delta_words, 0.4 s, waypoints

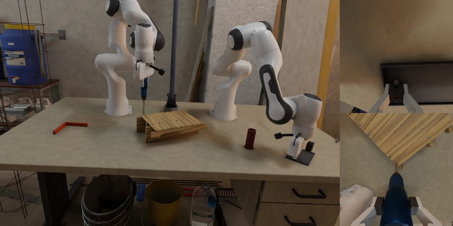R -121 242 1120, 1 100 0, -25 0 -97, 36. L 602 494 887, 0 100 0, 70 1 71, 2. Camera 515, 2 33 94, 100 -5 0

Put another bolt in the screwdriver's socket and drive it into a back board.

R left 1 down 7 tipaway 0 close 10 L left 35 up 40 away 8 tipaway 7 ccw 4 tipleft 7 close 2
